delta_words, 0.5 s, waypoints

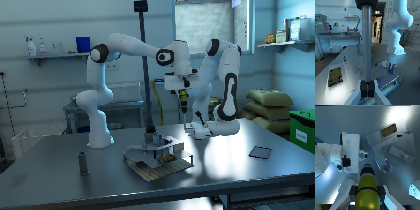R 128 207 1229, 1 100 -4, -99 1 -10, 35. L 139 407 1229, -100 0 -1, -1 0 100, 3. Camera 572, -1 20 98, 100 6 0

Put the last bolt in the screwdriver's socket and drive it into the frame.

R up 2 tipaway 0 close 10 L up 1 tipaway 0 open 3
